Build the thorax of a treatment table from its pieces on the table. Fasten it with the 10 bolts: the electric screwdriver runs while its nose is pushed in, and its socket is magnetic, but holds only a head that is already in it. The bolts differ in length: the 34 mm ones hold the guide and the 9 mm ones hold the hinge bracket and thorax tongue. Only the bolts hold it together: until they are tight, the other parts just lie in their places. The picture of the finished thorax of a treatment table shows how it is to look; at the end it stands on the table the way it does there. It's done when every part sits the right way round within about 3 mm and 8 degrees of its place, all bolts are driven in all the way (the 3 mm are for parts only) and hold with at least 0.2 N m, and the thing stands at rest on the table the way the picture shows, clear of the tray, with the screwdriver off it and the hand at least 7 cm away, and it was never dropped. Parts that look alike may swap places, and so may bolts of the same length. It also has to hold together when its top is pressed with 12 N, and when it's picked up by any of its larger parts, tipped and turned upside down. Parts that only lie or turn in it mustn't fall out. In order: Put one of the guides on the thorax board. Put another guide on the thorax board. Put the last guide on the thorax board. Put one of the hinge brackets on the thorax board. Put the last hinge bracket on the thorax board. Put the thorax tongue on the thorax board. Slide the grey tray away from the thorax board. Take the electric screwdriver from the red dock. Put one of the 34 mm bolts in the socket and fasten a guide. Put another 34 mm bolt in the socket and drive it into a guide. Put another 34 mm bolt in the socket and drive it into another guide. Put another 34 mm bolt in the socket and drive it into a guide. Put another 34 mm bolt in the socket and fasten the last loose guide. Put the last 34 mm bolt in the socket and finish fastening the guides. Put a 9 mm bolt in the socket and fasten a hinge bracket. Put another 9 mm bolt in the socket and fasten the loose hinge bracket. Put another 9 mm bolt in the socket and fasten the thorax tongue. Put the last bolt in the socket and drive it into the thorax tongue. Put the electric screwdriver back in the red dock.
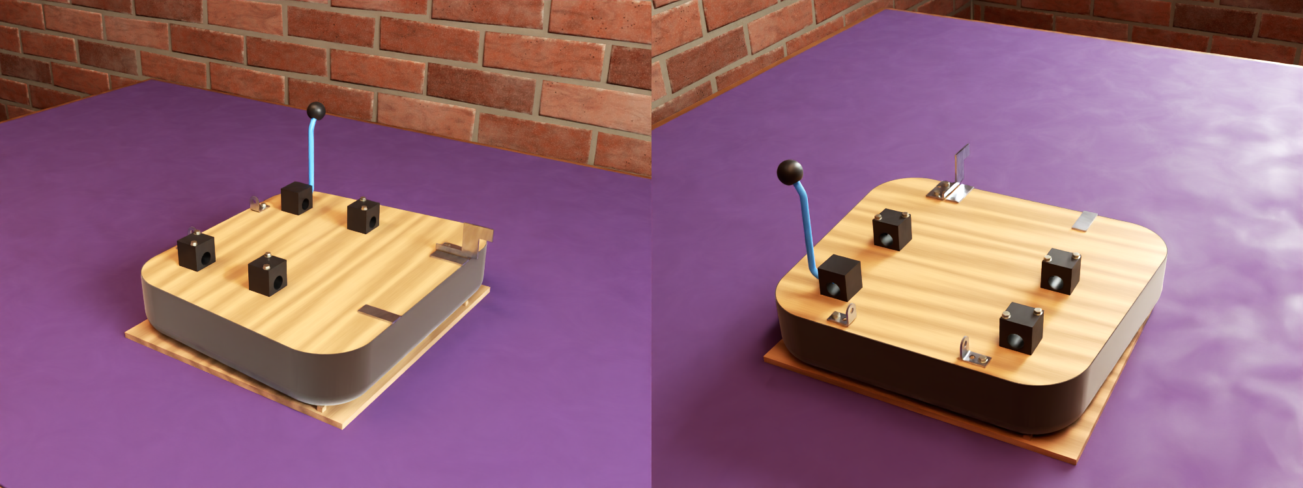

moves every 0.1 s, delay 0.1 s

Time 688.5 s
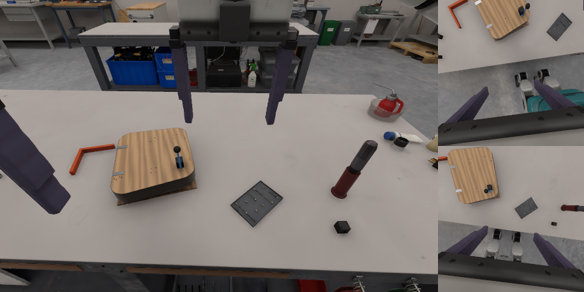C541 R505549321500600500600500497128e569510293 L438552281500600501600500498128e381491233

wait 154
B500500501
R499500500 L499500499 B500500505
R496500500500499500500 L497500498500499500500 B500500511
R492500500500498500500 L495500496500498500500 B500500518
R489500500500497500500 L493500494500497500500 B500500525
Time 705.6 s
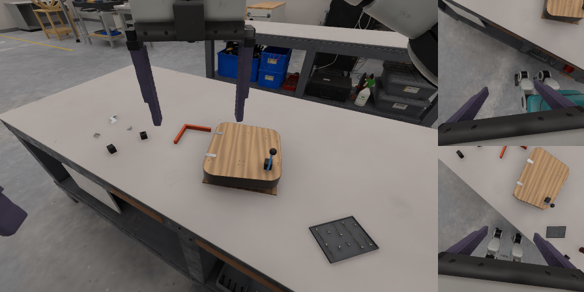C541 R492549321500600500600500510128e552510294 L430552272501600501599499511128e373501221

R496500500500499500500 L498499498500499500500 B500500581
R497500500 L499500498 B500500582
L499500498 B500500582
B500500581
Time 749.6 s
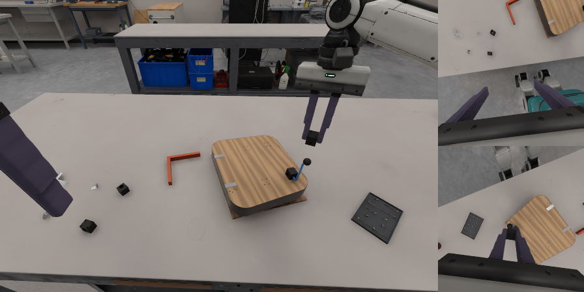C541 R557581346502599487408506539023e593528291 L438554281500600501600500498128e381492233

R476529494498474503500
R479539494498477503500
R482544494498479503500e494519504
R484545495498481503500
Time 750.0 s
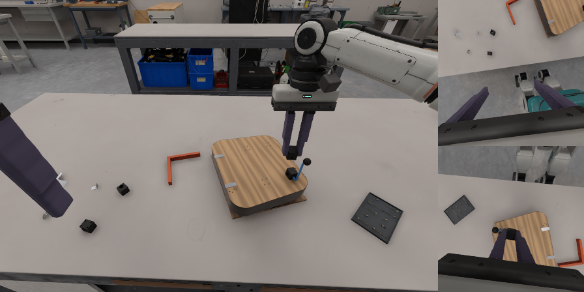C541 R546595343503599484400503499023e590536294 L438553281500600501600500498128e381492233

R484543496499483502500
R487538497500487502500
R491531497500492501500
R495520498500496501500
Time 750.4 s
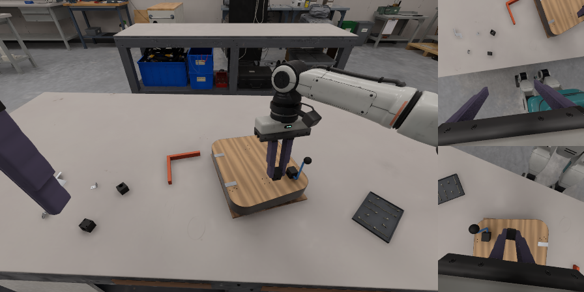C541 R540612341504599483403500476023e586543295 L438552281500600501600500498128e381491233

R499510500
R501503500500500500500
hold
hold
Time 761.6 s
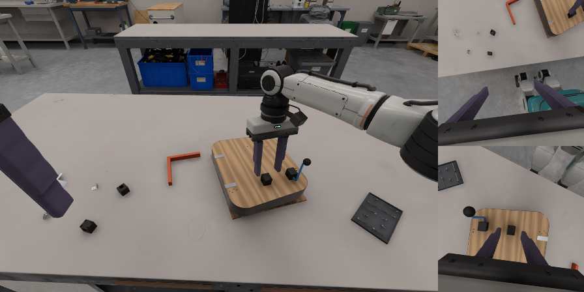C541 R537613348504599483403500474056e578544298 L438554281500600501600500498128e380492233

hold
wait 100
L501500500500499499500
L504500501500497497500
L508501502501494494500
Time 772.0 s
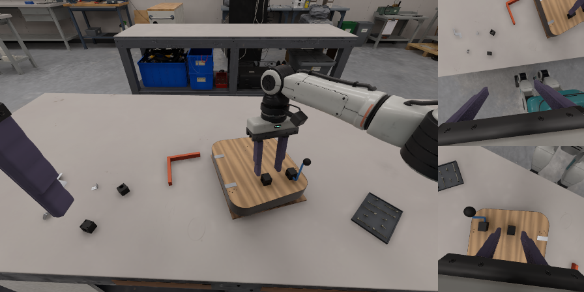C541 R537613348504598483403500474056e578544298 L439554281502600501600498500128e380492233

L513501504501490489500e495509492
L517499505500486485500
L522496508500482482500e491512490
L526493511499479478500e490513488
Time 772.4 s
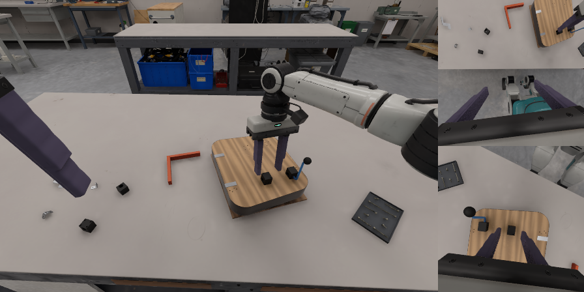C541 R537612348504598483403500474056e578543298 L447552283523597505595477521128e377496230

L529488514498476473500e488517488
L531481518496473469500e486521488
L531473521493471466500e486524490
L528466526489470463500e487527491
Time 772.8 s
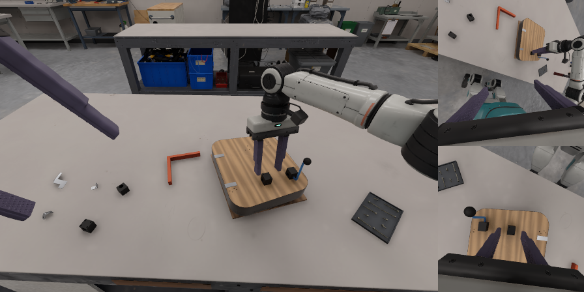C541 R537613348504598483403499474056e578543298 L461544291560578516559443557128e372504225

L523458531486470459500e487529493
L516452535483471456500
L506449537479472453500e488534499
L496449541475474451500
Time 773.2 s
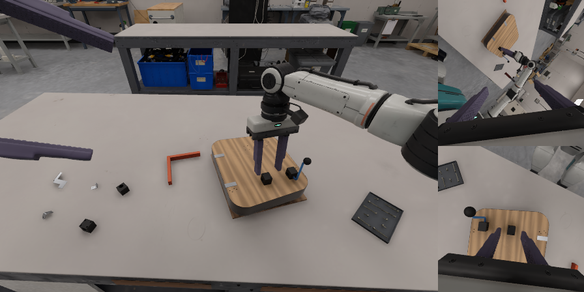C541 R537613348504598483403499474056e578543298 L468523307587533535486448584128e366518223

L487452544472477450500e492534507
L479460547469480449500e493535512
L474470549467483449500e495533515
Re499498500 L472483549465486450500
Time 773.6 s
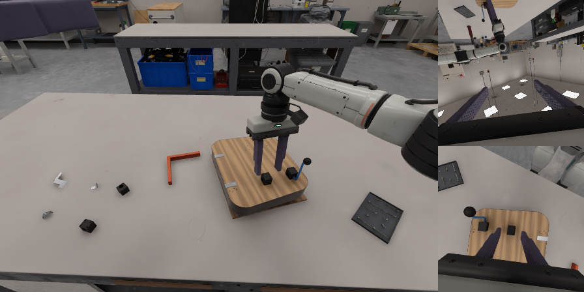C541 R537612348504599483403500474056e578543298 L459504327580488559444521580128e363532227

L472498549464488451500
L476511548465489454500e501526525
L482525545465491457500e503521527
Re500502500 L489534539466492460500e505516527
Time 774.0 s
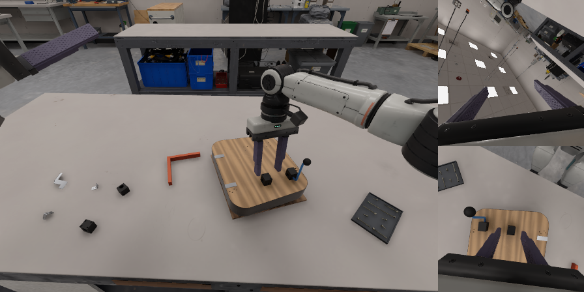C541 R537614348504598483403500474056e578543298 L448511348555478580476588540128e364545238

L496542533467492465500e506513527
L501548527469492470500e506508526
L504550520471492474500e507504525
L506549513473492478500e507503523
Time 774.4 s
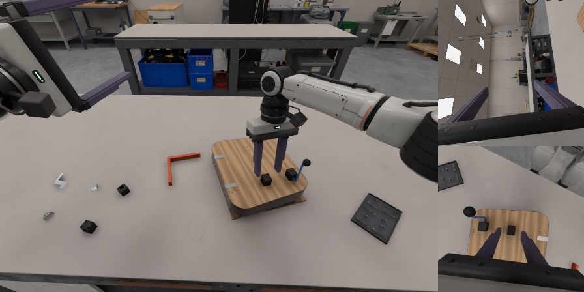C541 R537613348504598483403500474056e578544298 L448530361538497592522597494128e367547249

Re500498500 L507547508475492482500e507500521
L507542504479492485500e508499519
L506537500482492489500e507497517
L504532498485493492500
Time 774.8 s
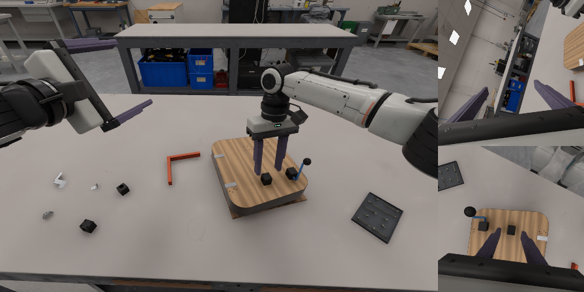C541 R537613348504599483403500474056e578543298 L451549363529520594547582468128e370547258

L503524498489494495500e505498511
L502518498492496496500
L501511498495498498500
L500506499497499499500
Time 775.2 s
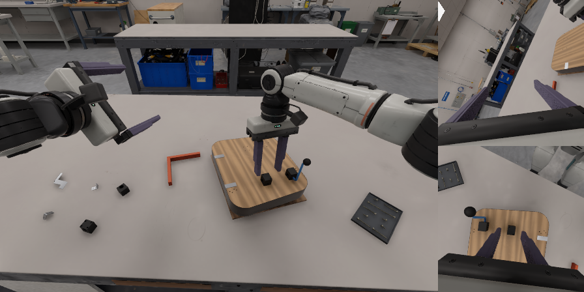C541 R537613348504598483403500474056e578543298 L452558362524531592554574461128e372547261

hold
hold
L500499500
hold
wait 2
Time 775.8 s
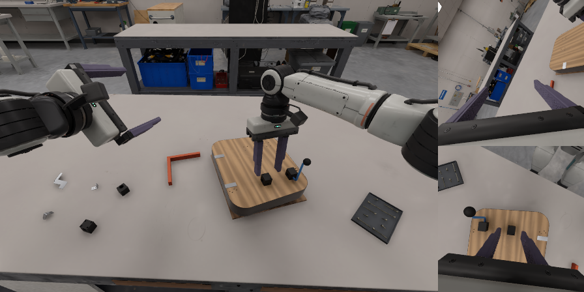C541 R537613348504598483403500474056e578543298 L452558362524531592555574461128e372547261

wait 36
L499501500499499500500
R500497500 L497504498498498498500
R501492500 L493509496495496495492
R503482502501503499500 L487520491489491490500
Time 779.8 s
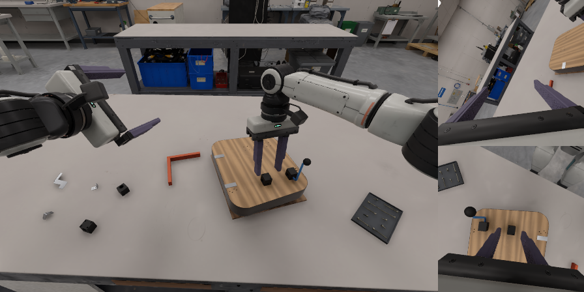C541 R537612348504598483403500474056e578542298 L450560361522534591559570460128e371547261

R507473504503508498500 L481530485484485484472
R512467507505517496500 L476538481481479481500e497500495
R518466508507525494500 L472542479480476481479
R523470510510532493500 L471543479482474482500
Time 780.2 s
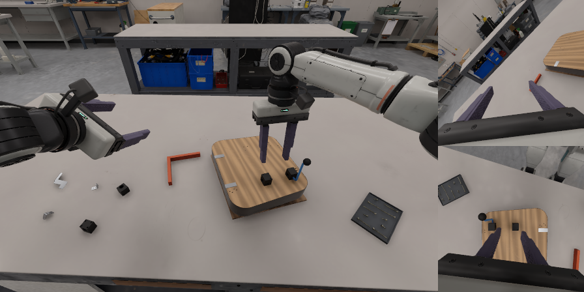C541 R542598351507599490400506499056e582535296 L440576353508554584585540466079e370548258

R527476510511536494500 L472543479484471483485
R528484510512538495500e520488491 L473541479485469484500
R529491509513539496500 L473540479487468485500e503507506
R528496508514540498500e522496490 L472540479490467488500
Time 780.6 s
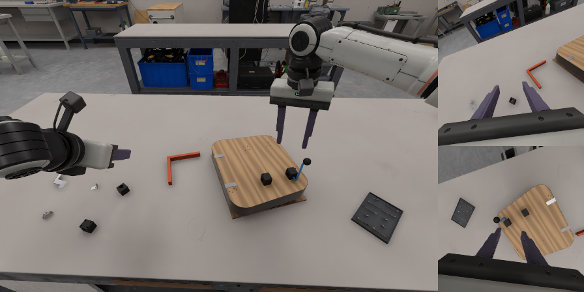C541 R555589356512599503417508555056e591529293 L427594343488572569599512505064e371549259

R528497506514540499500 L473538479492465490500
R528496505514540501500 L473539477494464491500
R527495503514540503500 L473538478496465493500
R526491501514540504500e522497486 L476535480498467495500
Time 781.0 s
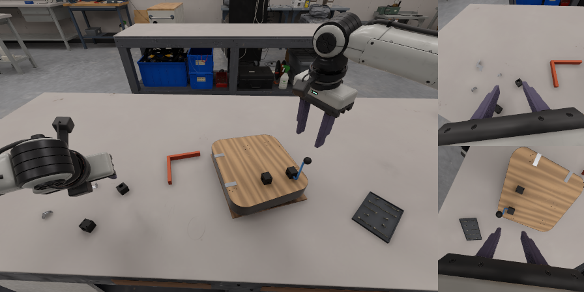C541 R568587358517597516465491593056e601529287 L415612333467580550584501555064e373555261

R525490499514540505500 L480530484499471497500
R524491497514539507500 L486519489500481499500
R522491496514539508500 L492510494500490500500
R521491494514539510500e520499483
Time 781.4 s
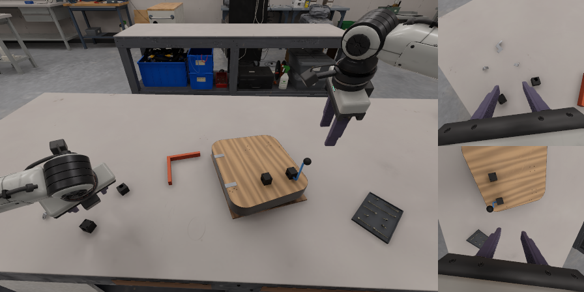C541 R579583357520594526526469592056e611529280 L408621328455581537562499578064e375560263

R519491493514538511500 L499501500500499500500
R517492492514538513500 L500500500
R515494491514538514500
R514495490513538515500
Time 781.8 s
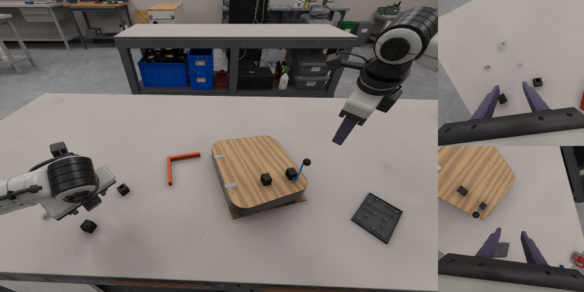C541 R586580353520591536577463552056e620531272 L408622328455582536562499579064e375560263

R512496489512537517500
R509497489512536518500e515504480
R507498488512536519500
R504499488512536521500
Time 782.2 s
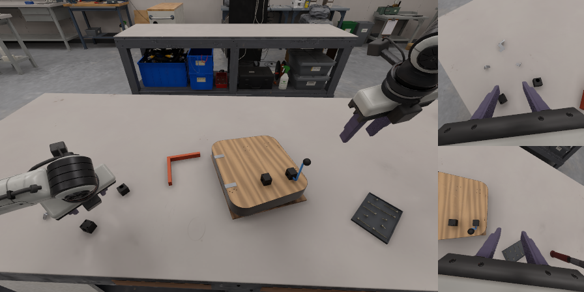C541 R591579348517589543598483496056e627534263 L408622328455582537562499579064e375560263

R502500488511535522500
R500500487510534523500
R498500486509533523500
R497501487507531523500
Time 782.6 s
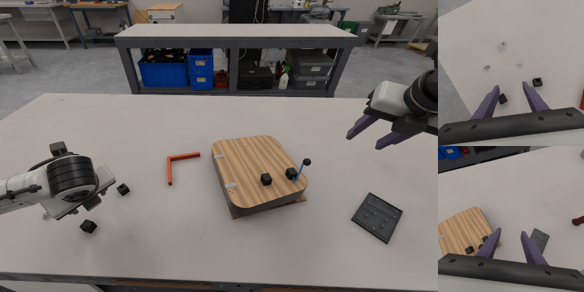C541 R591579342511586550582520446056e632537253 L408622328455582537562499579064e375560263

R496501489506526520500
R497502492504517514500
R498501496502509508500
hold
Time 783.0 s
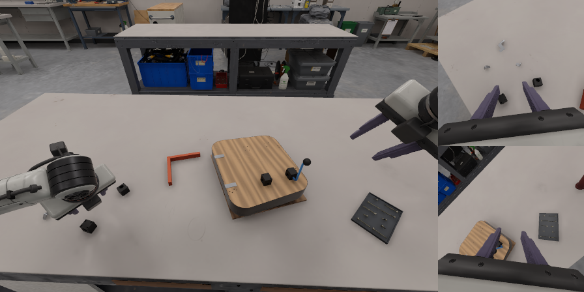C541 R589579338507585553557541428056e634539248 L408622328455581537562499579064e375560263

hold
hold
hold
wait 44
L499497500
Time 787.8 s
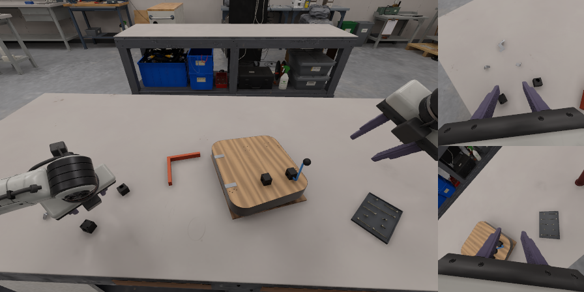C541 R589580338506585553557540428056e634539248 L408622328455581537562499579064e375560263

L499493500
L499485499
L499477499
L499473500
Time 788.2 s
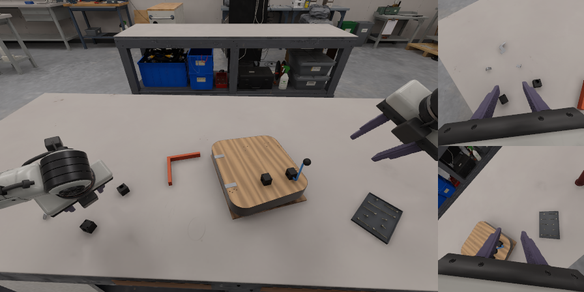C541 R589580338506585553557540428056e634539248 L407616328455581537562499579064e374558263

L500475500
L500483501
L500491501
L500496501
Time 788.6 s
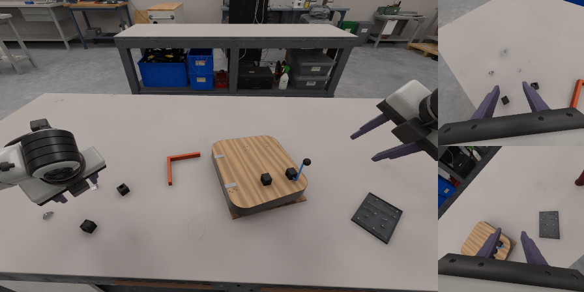C541 R589580338506585553557540428056e634539248 L407608328455582537562499579064e374556263

hold
hold
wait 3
R499500500 L499500499 B500500504
R495500503500499500500 L495500496500499500500 B500500513
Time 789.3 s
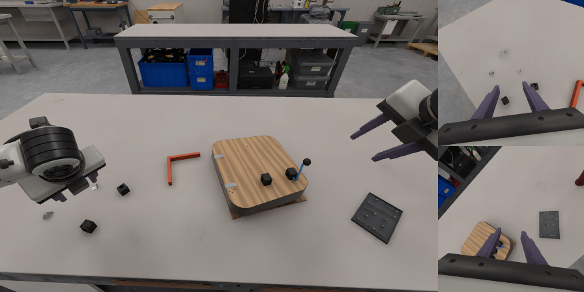C541 R589580338506585553557540428056e634539248 L407607328455581537562499579064e374556263

R488500508500497500500e496496511 L489500491500497500500 B500500524
R482500512500496500500 L484501488500496500500e492497487 B500500534
R480500513500496500500e492497518 L483501486500496500500 B500500544
R480500512500496500500 L483500485500496500500e491497484 B500500553
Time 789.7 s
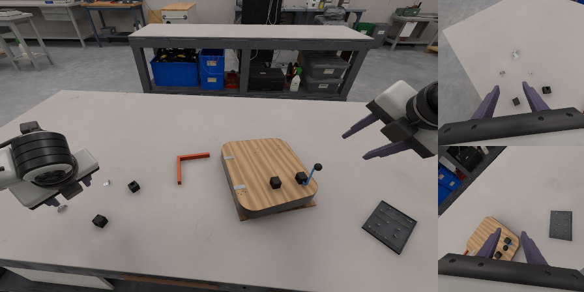C541 R583580342504585553560540431056e630538257 L402608324453581534558499581064e370553255

R481498511501496500500e492495515 L484499486500496500500 B500500560
R483500509500497500500 L486501487499496500500 B500500566
R486498509501497500500 L489499489500496500500 B500500571
R488501506500497500500 L491501490 B500500574
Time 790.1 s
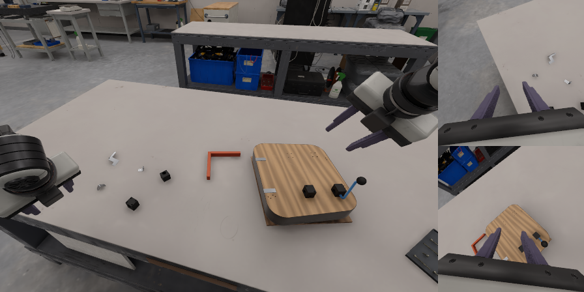C541 R576579347501585553563540434056e626537264 L396607318451581531553499585064e367550248

R491500505500498500500 L493500492500498500500 B500500576
R493500503 L494500494 B500500577
R496500502 L497500497 B500500576
R500500500 L500500500 B500500574
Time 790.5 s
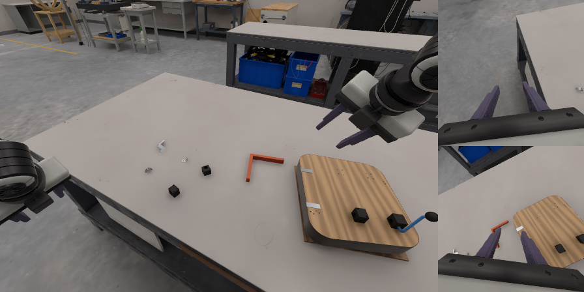C541 R572579349500585553565540436056e625536267 L393607315451581530551499586064e366549244

R503500498 L503500502 B500500570
R506500496500501500500 L505500505500501500500 B500500564
R510500494500502500500 L507499508500502500500 B500500557
R514500493500503500500 L510499510500503500500 B500500549
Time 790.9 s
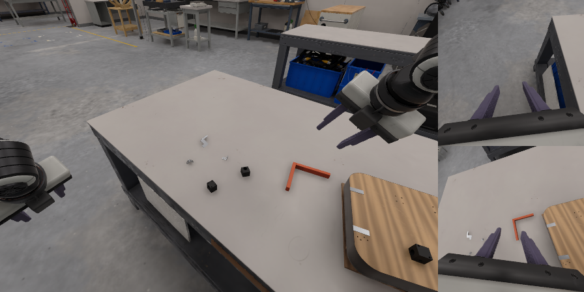C541 R574579347500585553564540435056e627537264 L394607316451582531552499585064e367550248

R516500492500503500500 L512500511500503500500 B500500540
R517500490500503500500 L514500513500503501500 B500500530
R518500489500504500500 L515500514500504501500 B500500520
R520500488500504500500 L517500515500504500500 B500500510
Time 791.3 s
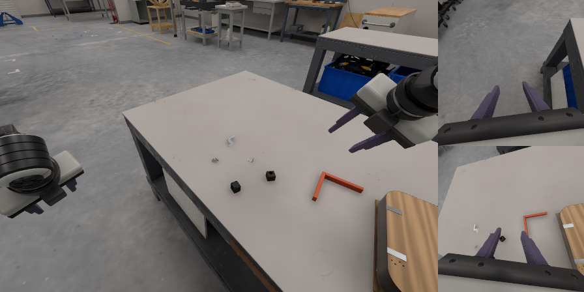C541 R581579343503585553561540432056e631537256 L400607322452581533556499583064e371553257

R520500487500504500500 L517500514500504500500
R517500489500504500500 L515499512500504500500
R511500493500503500500 L510500508500503500500
R506500496 L505500505
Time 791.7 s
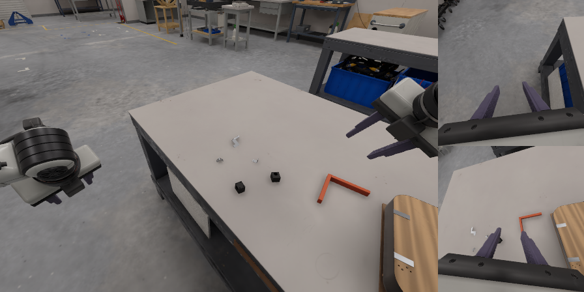C541 R588579338506585553557540428056e634538248 L407607327455582536561499579064e374555264

hold
L500500500
hold
hold
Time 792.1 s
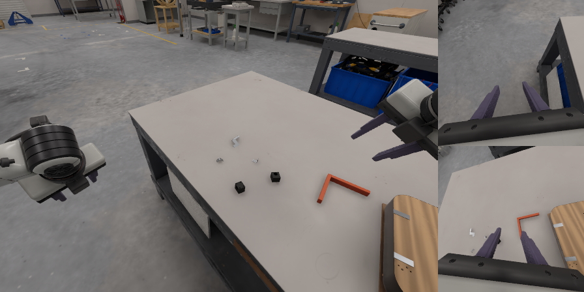C541 R589579338507585553556540428056e634538248 L407607328455581536562499579064e375555264

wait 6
R499501500
R498504501500498499500
R494509503501495498500
R488516507502491495500
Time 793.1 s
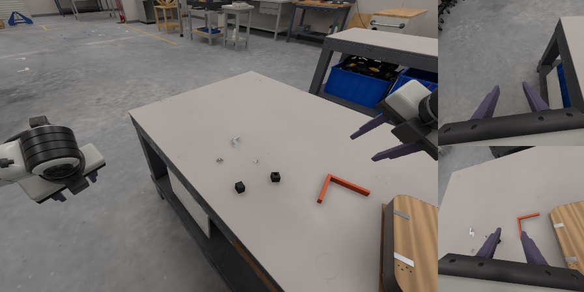C541 R589580338506585553559540429056e634538248 L407607328455581536562499579064e374555264

R482523509503488493500
R478528511503486492500
R477530511503485491508
R476530512504484491500
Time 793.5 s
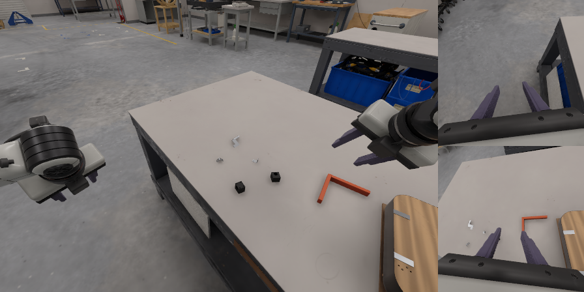C541 R581591343505582557575535444056e632542254 L407607328455581536562499579064e374555264

R475530511504484491500
R475531510504485490500
R474533511504485490500e488511519
R475534512504485490500
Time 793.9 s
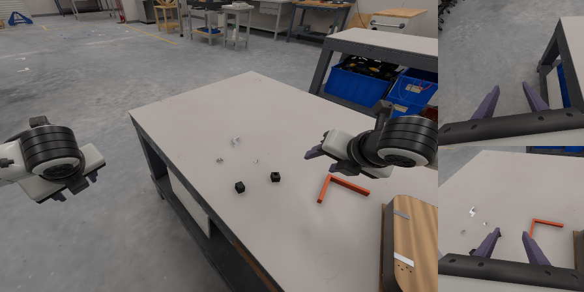C541 R569605347503578563591525465064e627548262 L407607328455581536562499579064e374555264

R476533512504486490500
R476532512504486489500
R476530512504486489500
R479528511504487490500e484512517
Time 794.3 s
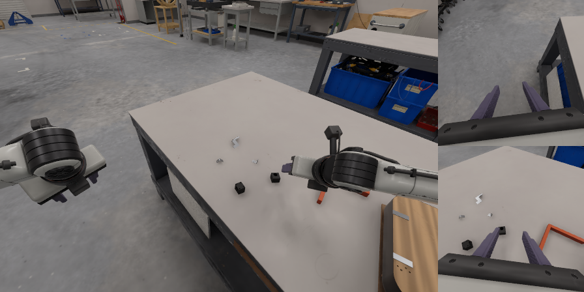C541 R558621353501574568599510488064e619556271 L407608328455581536562499579064e374556264

R483523509504490492500
R489513507502494495500
R494506503501497498500
R498502501
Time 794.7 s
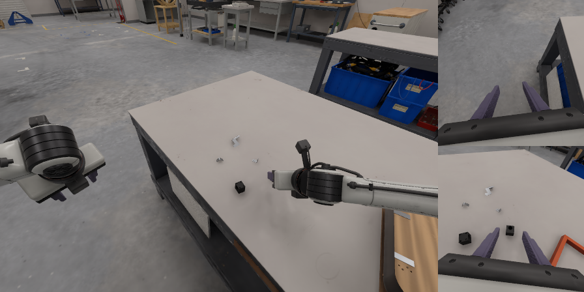C541 R552628357499571571600500501064e615558275 L407607328455581536562499579064e374555264

hold
hold
hold
hold
hold
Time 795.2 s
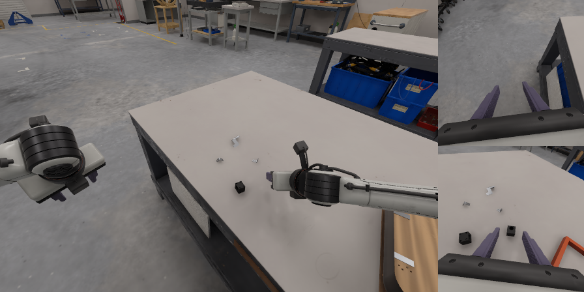C541 R552628357499570571600500502064e615558275 L407607328455581536562499579064e374555264

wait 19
R500501500500500500495
R500502501
R500505502500499500479
R501510504
R500513506500499500482
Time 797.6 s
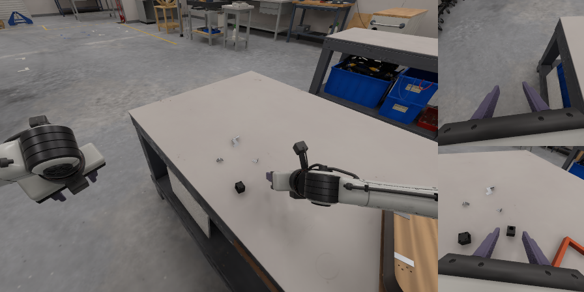C541 R552630358499570571600500502044e614559275 L407607328455581536562499579064e374555264

R500513508
R499511508
R499508509
R500507508
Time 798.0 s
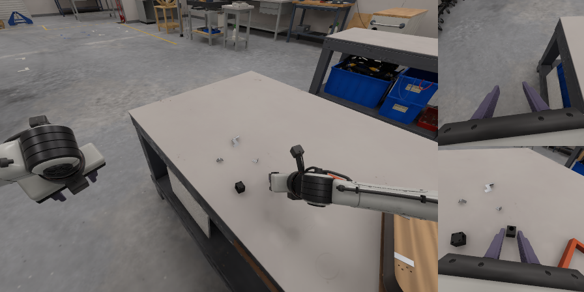C541 R552635361498570571600500503035e612561276 L407607328455581536562499579064e374555264

R501506505
R500503503
R500501502
R500500501
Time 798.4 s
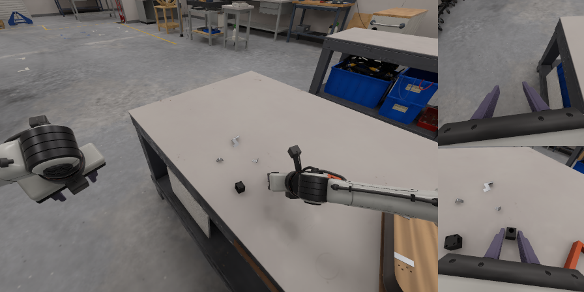C541 R552637364498570571600500503035e611562277 L407607328455581536562499579064e374555264

hold
R500499500500500500465
hold
R500500500
hold
